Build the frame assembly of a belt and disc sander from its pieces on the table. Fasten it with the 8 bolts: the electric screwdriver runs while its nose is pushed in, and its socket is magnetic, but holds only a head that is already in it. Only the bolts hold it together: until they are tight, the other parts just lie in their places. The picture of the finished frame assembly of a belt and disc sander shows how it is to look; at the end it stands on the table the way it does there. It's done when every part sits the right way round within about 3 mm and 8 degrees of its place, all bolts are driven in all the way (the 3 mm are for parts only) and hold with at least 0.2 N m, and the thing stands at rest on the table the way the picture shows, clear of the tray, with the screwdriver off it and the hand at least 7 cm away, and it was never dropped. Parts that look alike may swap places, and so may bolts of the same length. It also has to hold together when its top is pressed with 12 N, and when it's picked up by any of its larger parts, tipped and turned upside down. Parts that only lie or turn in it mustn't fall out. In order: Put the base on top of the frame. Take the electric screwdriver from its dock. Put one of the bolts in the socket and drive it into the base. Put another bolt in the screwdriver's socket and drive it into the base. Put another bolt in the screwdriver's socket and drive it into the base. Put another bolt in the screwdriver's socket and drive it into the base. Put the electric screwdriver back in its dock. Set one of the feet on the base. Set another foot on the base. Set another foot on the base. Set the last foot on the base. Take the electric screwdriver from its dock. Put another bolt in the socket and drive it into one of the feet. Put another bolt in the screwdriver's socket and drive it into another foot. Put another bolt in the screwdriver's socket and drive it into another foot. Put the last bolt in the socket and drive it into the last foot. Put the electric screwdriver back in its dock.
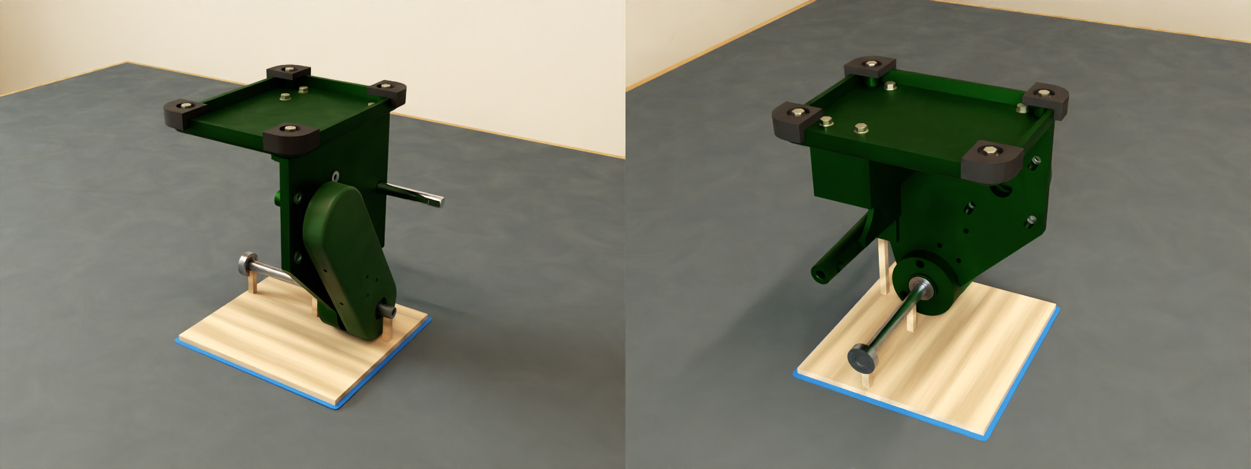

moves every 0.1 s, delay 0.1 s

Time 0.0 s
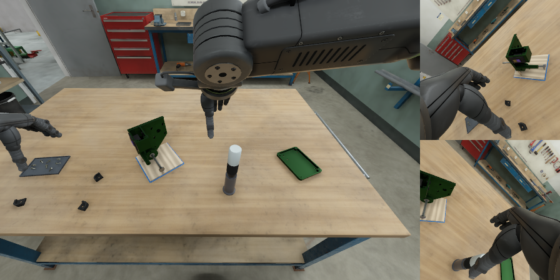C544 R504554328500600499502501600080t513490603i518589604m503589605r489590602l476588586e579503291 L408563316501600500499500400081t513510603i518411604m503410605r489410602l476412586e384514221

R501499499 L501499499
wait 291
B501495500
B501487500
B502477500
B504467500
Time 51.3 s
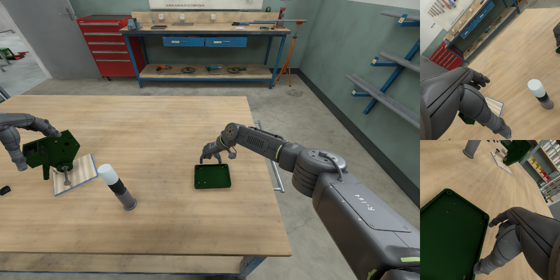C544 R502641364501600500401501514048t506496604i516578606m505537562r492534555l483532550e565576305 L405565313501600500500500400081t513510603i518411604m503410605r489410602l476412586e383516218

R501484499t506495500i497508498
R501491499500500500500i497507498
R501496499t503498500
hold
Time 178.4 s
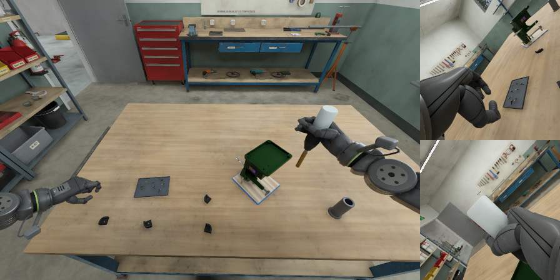C543 R561570338409500542542499591000t515543598i517546604m504538600r490543603l476563592e628564235 L403630320523592531432538437006t515474591i515447592m505463563r492466555l482467550e374579223

L508509512502516515500i500501500e491484532
L508509513503517515500t500499499i500502499
L508509513503517516500t500496498i500504498m500500498r500500499l500500499
L507509514503517516500t500501500i500500501m501500500r500500501l500500501
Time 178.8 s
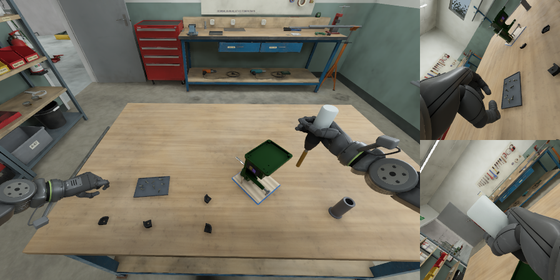C543 R561570338409500542542499591000t515543598i517546604m504538600r490543603l476563592e628564235 L405633325513594530416526453004t515473590i515448591m505463562r492466555l482467550e372574233

L507510514503517516500t500501501i500499501m500500501
L507510514502516515500t500502501m500500501r500500501l500500501
L508509514502515515500
L508509513501511512500
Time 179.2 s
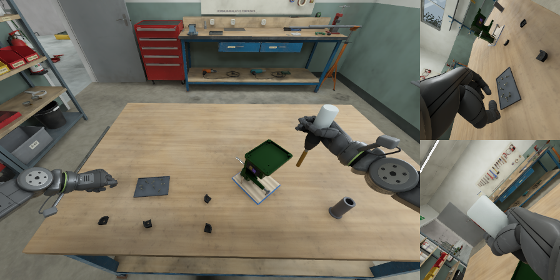C543 R561570338409500542542499591000t515543598i517546604m504538600r490543603l476563592e628564234 L408636330501595531405511471006t515474590i515448592m505463563r492466556l482467550e373578241

L508509513500505509500
L507510511499497505500
L506511510498489502500
L505512510497483499500
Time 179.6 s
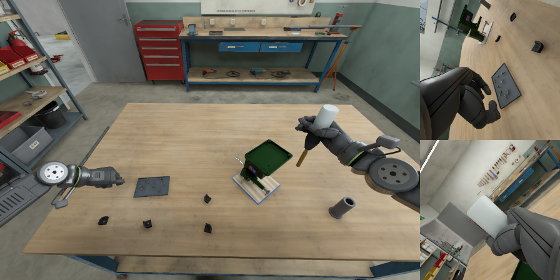C543 R561570337409500542542499591000t515543598i517546604m504538600r490543603l476563592e628564234 L410640334494595530404503471006t515474590i515447592m505463563r492466556l482467550e376583246

L505512510497479497500
L505513510496477495500
L505512509496477495500
L505512509496477495500
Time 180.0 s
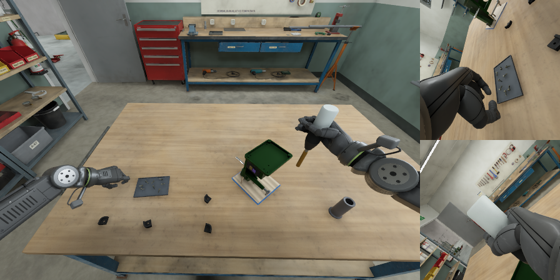C543 R561570337409500542542499591000t515543598i517546604m504538600r490543603l476563592e628564234 L411644338491597523415505448006t515474590i515447592m505463563r492466556l482467550e378587247

L504512510497477495500
L504513510497477495500
L504513509496477495500
L504513509496477496500
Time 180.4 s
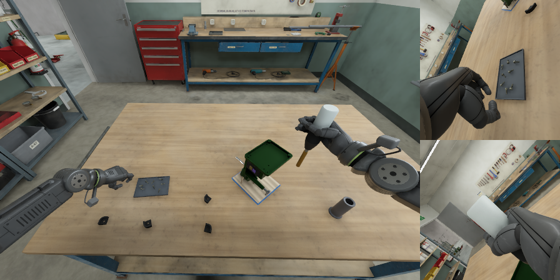C543 R561570337409500542542499591000t515543598i517546604m504538600r490543603l476563592e628564234 L413649341492598516432507427006t515474590i515447592m505463563r492466556l482467550e380591249

L504512509496477496500
L504513509497477496500
L504513509497477495500
L503513509496477495500
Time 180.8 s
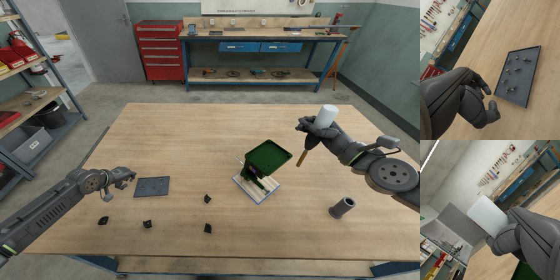C543 R561570337409500542542499591000t515543598i517546604m504538600r490543603l476563592e628564234 L414654345494599509454505411006t515474590i515447592m505463563r492466556l482467550e385598250

L503513510496477495500
L503512510496478496500
L503512509496479496500
L503510507497481497500
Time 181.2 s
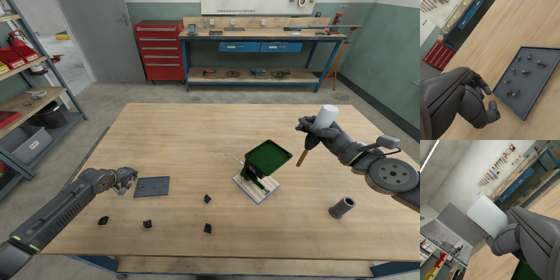C543 R561570338409500542542499591000t515543598i517546604m504538600r490543603l476563592e628564234 L415658348498600503479502402006t515474590i515447592m505463563r492466556l482467550e391605253

L503509506498484497500
L502506504499489498500
hold
hold
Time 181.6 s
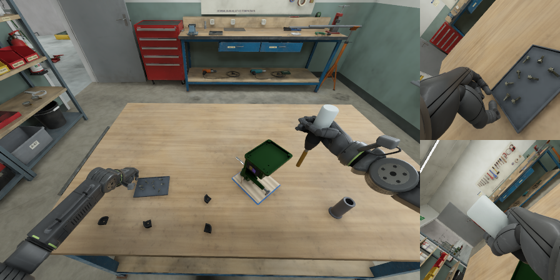C544 R561570337409500542542499591000t515543598i517546604m504538600r490543603l476563592e628564234 L416661350501600501494501400006t515474590i515447592m505463563r492466556l482467550e395608254

hold
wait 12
L500502498500499500500
L502507497500496500500
L505512497499493500500
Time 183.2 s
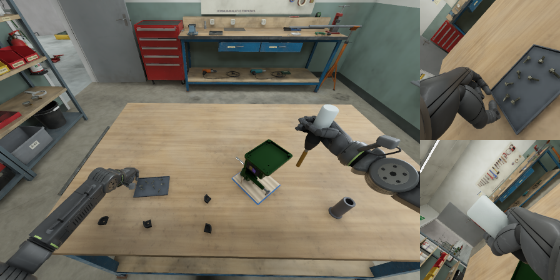C543 R561570337409500542542499591000t515543598i517546604m504538600r490543603l476563592e628564234 L416662349500600501496501400006t515474590i515447592m505463563r492466556l482467550e396609254

L506517497499492500500
L505517497500493500500
L504514498
L503509499
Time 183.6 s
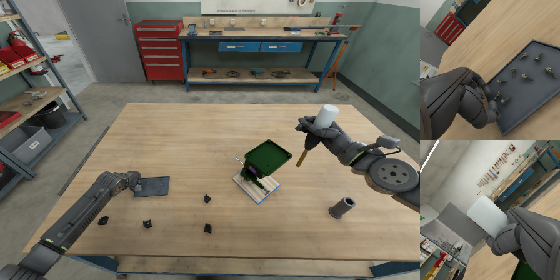C543 R561570337409500542542499591000t515543598i517546604m504538600r490543603l476563592e628564234 L418667349500600500504500400006t515474590i515447592m505463563r492466556l482467550e400612253

L503505500500499500500
L503501500
Rr500500501 L504500499
L504499499
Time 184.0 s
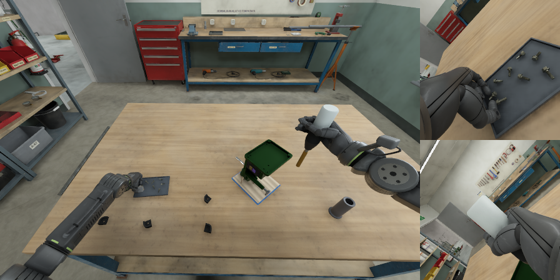C543 R561570337409500542542499591000t515543598i517546604m504538600r490544603l476563592e628564234 L419668349500600500505500400006t515474590i515448591m505463562r492466556l482467550e401613254

L503499499
Rr500501500
Rr500501500
hold
Rr500497499
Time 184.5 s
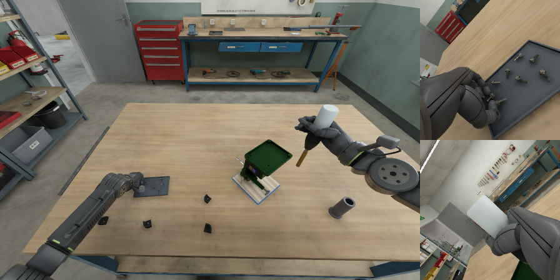C543 R561570337409500542542499591000t515543598i517546604m504538600r489546604l476563592e628564234 L420668349500600500505500400006t515474590i515448592m505463562r492466556l482467550e401614254

Rr500496498
hold
Rr500499500 L500501499
hold
Rl500499500 L500502499
Rr501500500
L499501499
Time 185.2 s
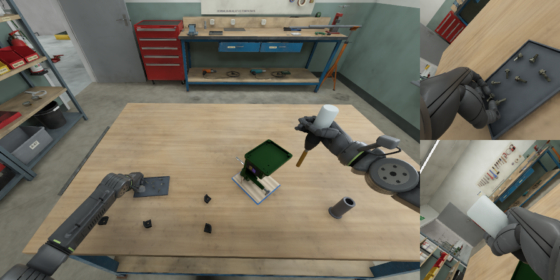C543 R561570337409500542542499591000t515543598i517546604m504538600r490545604l476562592e628564234 L420669349500600500505500400005t515474590i515448591m505463562r492466556l482467550e401614254

Lt500498500i500502501
Rr500498499 Lt500497499i500502499r500500499l500500499
Lt500494498i500504498m500500498r500500498l500500498
L500502499t501493497i501505497m500500497r500500497
Rr500498499 L500501499i501504499l501500498
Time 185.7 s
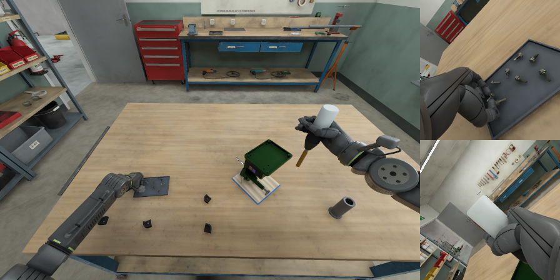C543 R561570337409500542542499591000t515543598i517546604m504538600r490544603l476562592e628564234 L420669349500600500505500400000t515469589i516452589m505463561r492466554l482467549e401614254

Lm500500497r500500498l501500498
Lt500500501m500500497r500500498
L499501499i500500501r500500498l500500498
Lm500500497r500500498l500500498
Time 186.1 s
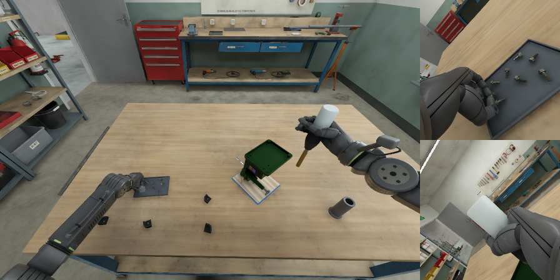C543 R561570337409500542542499591000t515543598i517546604m504538600r490543603l476562592e628564234 L420669349500600500505500400000t515467588i516453589m505463557r492466552l483467547e401614254

Li499499502r500499498
Lt499501501m500500501r500499500l500499500
Lt500499500i500501501l500500501
Lt500496498i500503499m500499500r499499500l500499500
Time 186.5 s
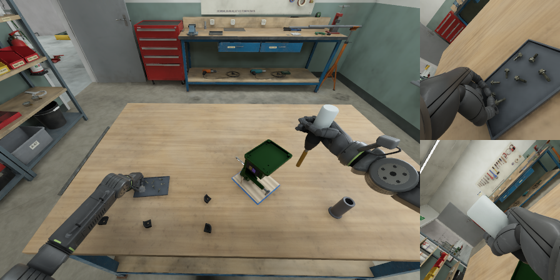C543 R561570337409500542542499591000t515543598i517546604m504538600r490543603l476562592e628564234 L420669349500600500504500400000t515467589i516453590m505464557r492466551l483466546e401614254

Lm500499498r499499498l500500498
Lt501495498i501504499
Rr500499500 Lm500500498r500499498l500500498
Lm500500498r500499498
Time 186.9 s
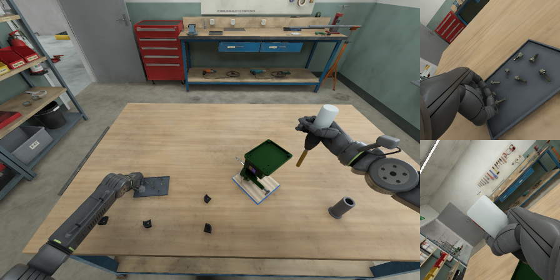C543 R561570337409500542542499591000t515543598i517546604m504538600r490543603l476562592e628564234 L420669349500600500505500400000t515466588i516454590m505463555r491465549l482466544e401614254

Lt500496499l500499499
Rr500499500
Rr501500500
L500502498
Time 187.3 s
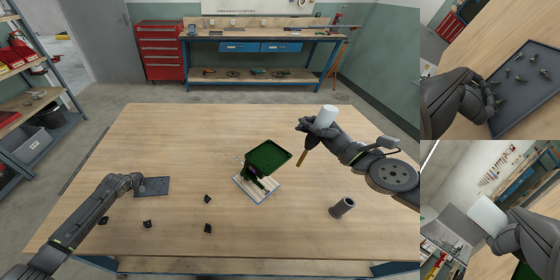C543 R561570337409500542542499591000t515543598i517546604m504538600r490544603l476562592e628564234 L420669349500600500505500400000t515465589i517454590m505463553r491464547l482465543e401614254

hold
Rr500498499 Li500505498e510508498
hold
hold
Rr500499500
